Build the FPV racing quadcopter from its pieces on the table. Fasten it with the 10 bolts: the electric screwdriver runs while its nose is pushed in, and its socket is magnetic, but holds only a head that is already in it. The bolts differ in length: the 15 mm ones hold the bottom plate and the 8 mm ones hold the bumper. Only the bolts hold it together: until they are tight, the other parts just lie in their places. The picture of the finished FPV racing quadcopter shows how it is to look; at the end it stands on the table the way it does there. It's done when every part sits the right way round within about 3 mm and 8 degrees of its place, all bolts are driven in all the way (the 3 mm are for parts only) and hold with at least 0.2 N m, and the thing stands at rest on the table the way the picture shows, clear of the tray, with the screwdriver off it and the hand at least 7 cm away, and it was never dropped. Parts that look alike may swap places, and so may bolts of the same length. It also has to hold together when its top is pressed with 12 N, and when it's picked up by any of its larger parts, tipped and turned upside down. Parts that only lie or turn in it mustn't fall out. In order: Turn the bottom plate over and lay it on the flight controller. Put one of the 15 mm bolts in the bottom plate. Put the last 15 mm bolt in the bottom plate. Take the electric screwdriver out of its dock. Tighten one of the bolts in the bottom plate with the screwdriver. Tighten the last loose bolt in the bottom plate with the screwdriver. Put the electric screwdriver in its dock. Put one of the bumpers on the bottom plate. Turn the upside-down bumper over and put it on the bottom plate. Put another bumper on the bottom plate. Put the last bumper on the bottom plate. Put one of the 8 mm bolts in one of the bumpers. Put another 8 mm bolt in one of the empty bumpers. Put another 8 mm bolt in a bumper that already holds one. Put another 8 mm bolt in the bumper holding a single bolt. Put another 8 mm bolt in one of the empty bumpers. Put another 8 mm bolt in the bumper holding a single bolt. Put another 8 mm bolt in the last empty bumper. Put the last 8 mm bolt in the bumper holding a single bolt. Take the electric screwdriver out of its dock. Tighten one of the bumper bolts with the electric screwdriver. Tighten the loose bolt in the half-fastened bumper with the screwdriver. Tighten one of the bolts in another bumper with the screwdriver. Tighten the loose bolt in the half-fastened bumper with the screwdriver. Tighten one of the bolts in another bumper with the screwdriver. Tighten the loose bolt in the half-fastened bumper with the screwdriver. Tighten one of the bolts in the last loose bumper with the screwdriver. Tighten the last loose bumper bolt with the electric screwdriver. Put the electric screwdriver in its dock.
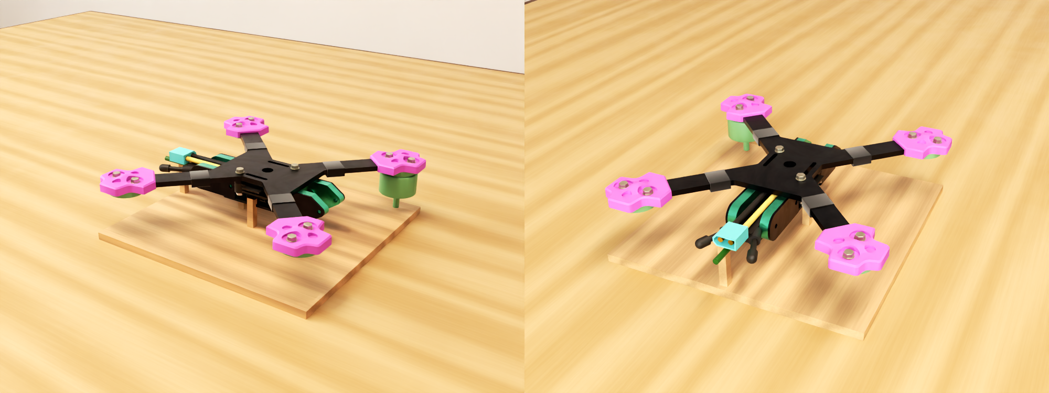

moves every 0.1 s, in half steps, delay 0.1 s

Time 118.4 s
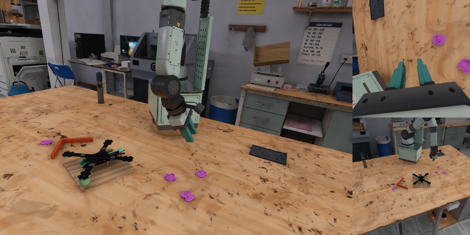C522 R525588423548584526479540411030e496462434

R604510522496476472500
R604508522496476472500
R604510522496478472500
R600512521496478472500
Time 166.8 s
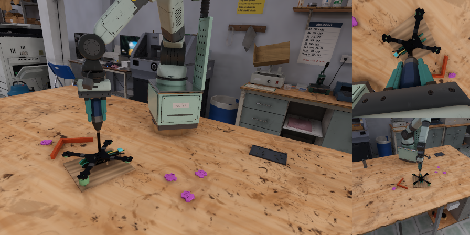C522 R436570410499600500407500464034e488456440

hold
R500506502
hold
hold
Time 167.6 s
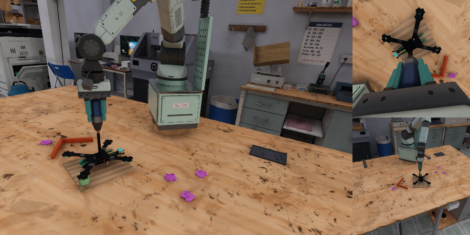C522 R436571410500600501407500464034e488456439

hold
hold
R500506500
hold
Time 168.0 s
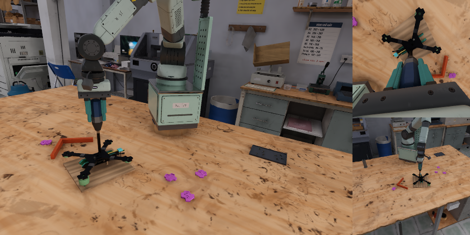C522 R436571410500600501407500464034e488456439

R500506500
hold
R500506500
hold
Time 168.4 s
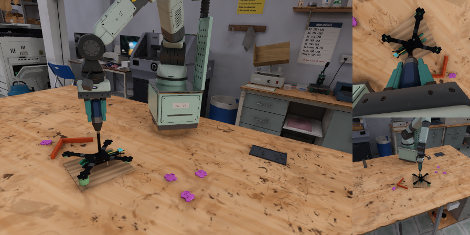C522 R436571410500600501407500464034e488456439

R500506500
hold
R500506500
hold
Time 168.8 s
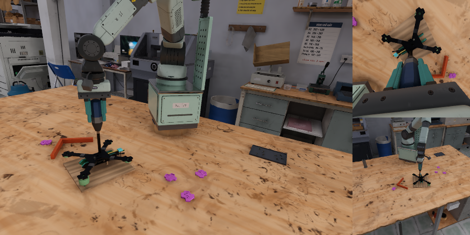C522 R436571410500600501407500464034e488456439

R500506500
hold
R500506500
hold
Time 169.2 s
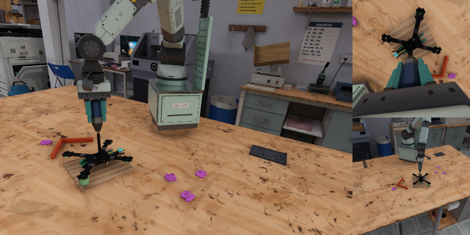C522 R436571410500600501407500464034e488456439

hold
hold
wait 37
R500506502498498500500
R496506503495498497500
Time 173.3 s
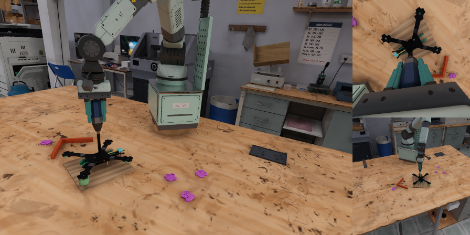C522 R436571410500600501407500464034e488456439

R491504506493500493500
R482504512489500486500
R475504515486500480500
R471506516483500477500
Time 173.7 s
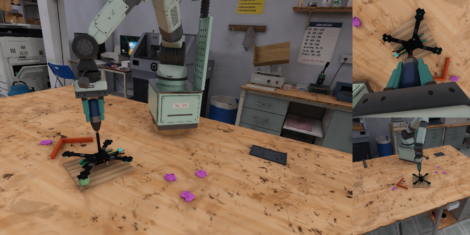C522 R433571412510599494407507463034e478455442

R473506516485500476500e433510513
R475508517485500478500
R475510519484502479500
R477510519485500478500
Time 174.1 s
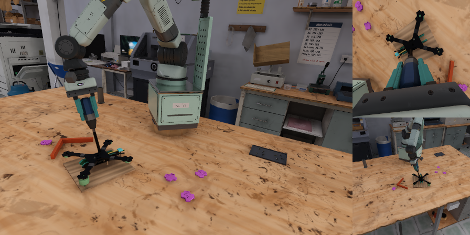C522 R427572416527595482409519462034e464457446

R477510517485500478500
R482508514488500482500
R487504509493500487500
hold
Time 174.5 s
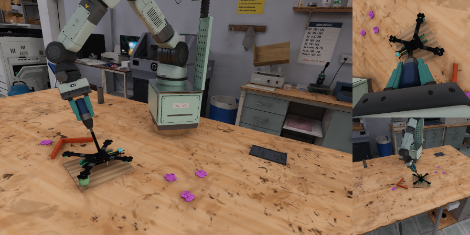C522 R423574418539588474412527460034e453461448

R498496502
R500490500
R502486498
R506478489503500505500
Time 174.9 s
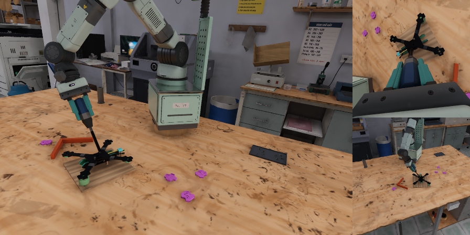C522 R423573418540588475413528460034e453461449

R513472481509500515500
R519468472515500522500
R525472462518500527500
R527478462518500529500
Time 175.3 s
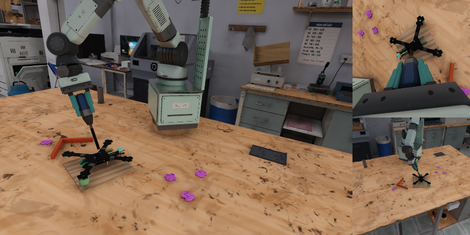C522 R427567413527595483409519462034e466455447

R529482462518500529500
R527490460518500529500
R526496458518500529500
R520502467515500522500
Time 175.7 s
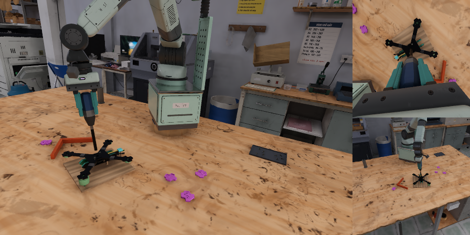C522 R432565406509599494407506464034e478454443

R516502476509500515500
R506502489504500507500
R503500495
hold
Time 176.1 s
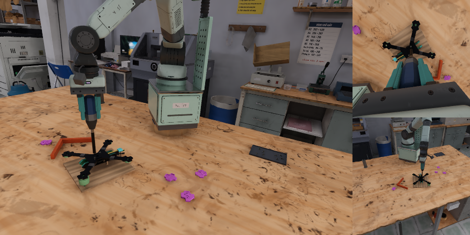C522 R434566402500600500407500464034e488457439

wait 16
R502500498
R503504493
R504508489
R505512487
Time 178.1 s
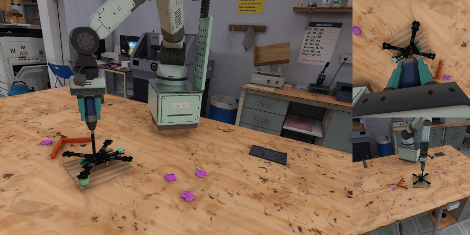C522 R435566401500600500407500464034e488457439

R504512489
R501510496
R500508500
R502510500
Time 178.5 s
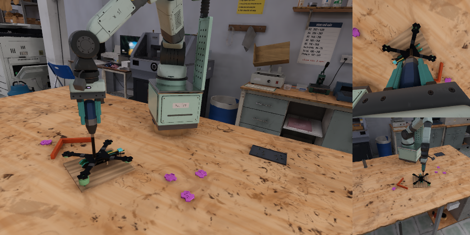C522 R435569399500600500407500464034e487459437

R502510500
hold
hold
hold
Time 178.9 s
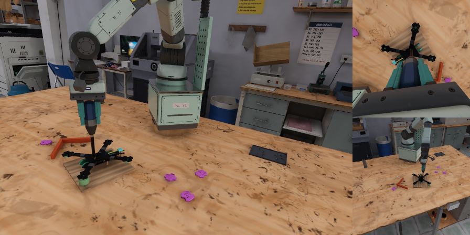C522 R435569399499600500407499464034e488459436

R504508501
hold
R504508501
hold
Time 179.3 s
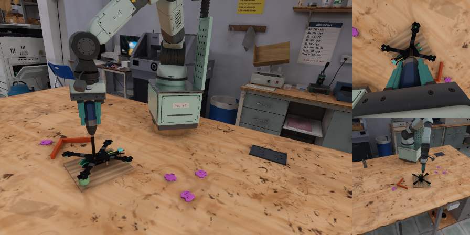C522 R435569399499600501407500464034e488459436

hold
R502508498498500500500
hold
hold
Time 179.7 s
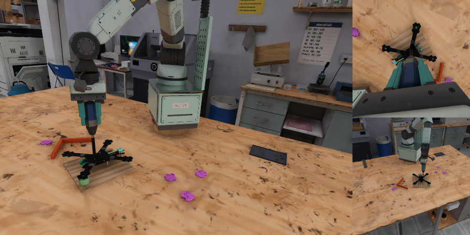C522 R435570399500600500407500464034e487459436

hold
hold
hold
R500504502
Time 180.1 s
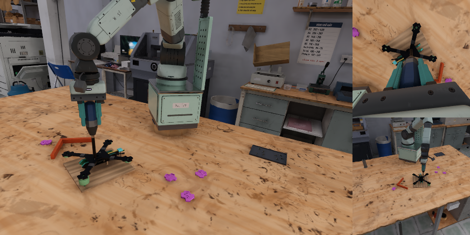C522 R435570399500600500407500464034e487459436

hold
hold
hold
hold
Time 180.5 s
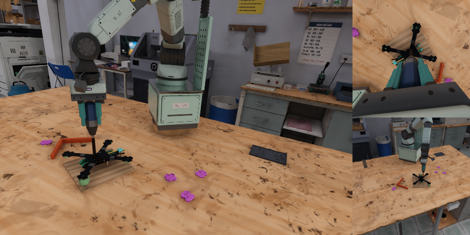C522 R435570399500600500407500464034e487459436

hold
hold
R500506500
hold
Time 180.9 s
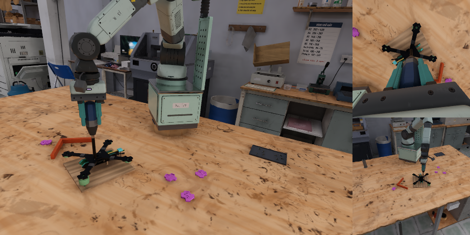C522 R435570399500600500407500464034e487459436

hold
R498506502
hold
hold
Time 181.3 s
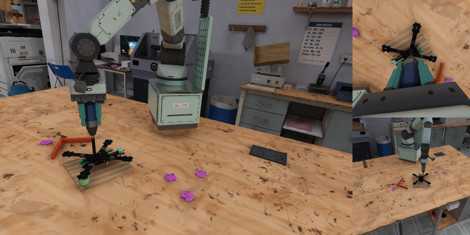C522 R435570399500600500407500464034e487460436

R500506502
hold
hold
hold
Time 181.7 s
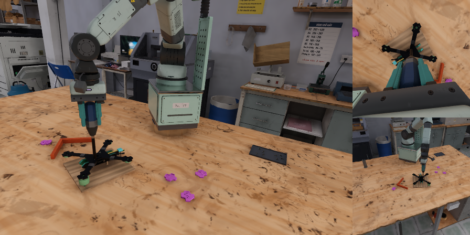C522 R435570399500600500407500464034e487459436

R500506500
hold
hold
R498506502
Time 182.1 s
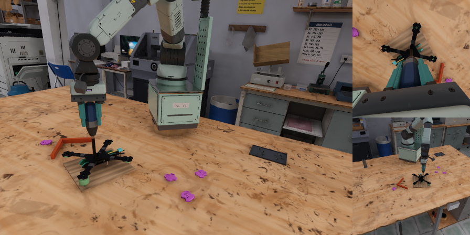C522 R435570399500600500407500464034e487460436

hold
hold
R500506500
hold
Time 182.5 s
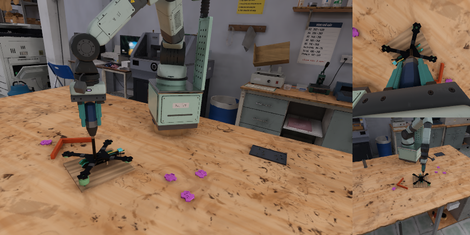C522 R435570399500600500407500464034e487460436

hold
R500506502
hold
R500506502
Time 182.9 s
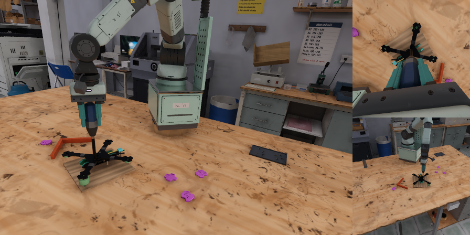C522 R435571399500600500407500464034e487460436

hold
hold
hold
R500506502
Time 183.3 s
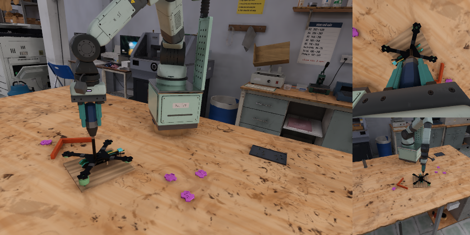C522 R435571399500600500407500464034e487460436

hold
R500506502
hold
hold
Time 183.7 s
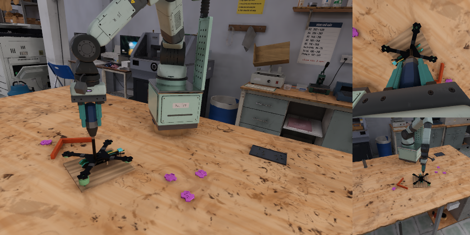C522 R435571399500600500407500464034e487460436

R500506500
R498506500
hold
R498506502
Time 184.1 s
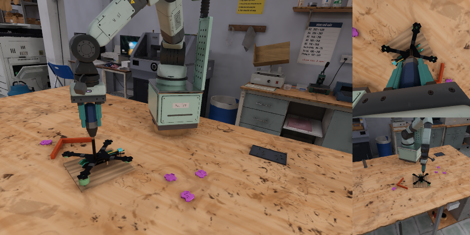C522 R435571399500600500407500464034e487460436

R500506502
hold
R500506500
hold
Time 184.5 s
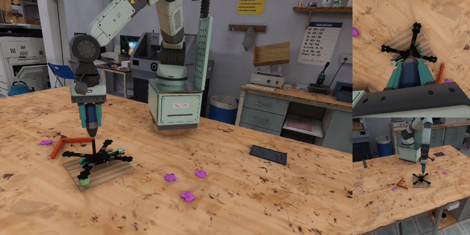C522 R435571399500600500407500463034e487460436

hold
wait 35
R496506503498500498500
R493504504497500495500
R487504507494500489500
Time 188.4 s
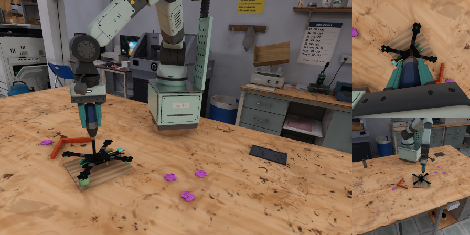C522 R435571399501600499407501464034e485460436

R480506510489500484500
R475506515485500478500
R475506515485500478500
R475508515485500478500e439510512
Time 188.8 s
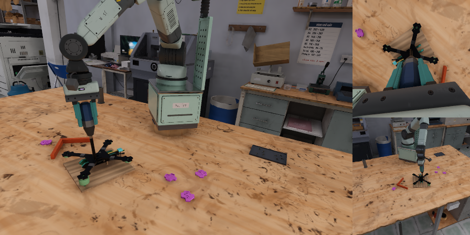C522 R431571402515599492408511463034e473459440

R475510515485500478500
R475510515487500478500
R475510515487500478500
R478510513488500480500
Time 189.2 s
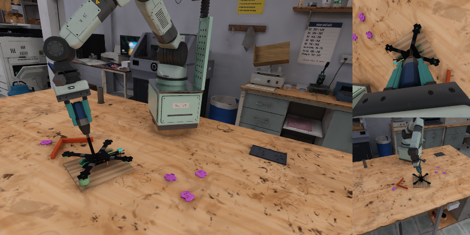C522 R425572405531593482411523461034e459463443

R482510512489502484500
R487506507494500489500
R495502503497500495500
R500496502
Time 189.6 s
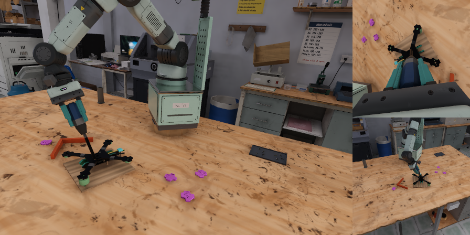C522 R422574407541588476413530460034e452466444

R500492502
R498486509
R496480519502502500500
R490474541502504502500
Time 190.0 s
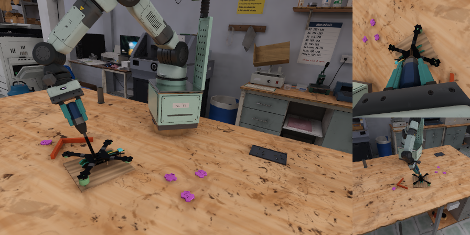C522 R422572408541588476413530460034e453464446

R483474569505506503500
R477474588505506505500
R475474601505508505500
R475474599505508505500
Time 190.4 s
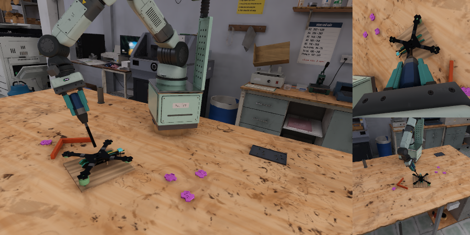C522 R419568420538590477411529464034e453459451

R471474600505508505500
R473476597507508505500e500476533
R475478597507508505500
R475480601507508505500
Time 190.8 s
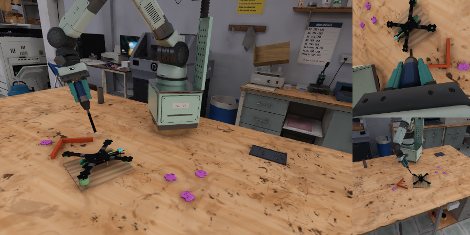C522 R414563440533592478408526470034e453453459

R475480599505508505500
R477482597505508505500
R475482599505508507500
R477484598507508507500e491492528
